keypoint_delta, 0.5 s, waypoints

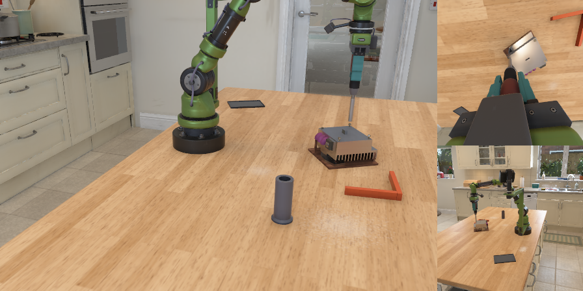R 404 248 1207, 0 100 1, -23 1 -97, 35. Camera 485, 0 36 93, 100 0 0

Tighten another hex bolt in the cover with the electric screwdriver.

R500504499492500467508499535
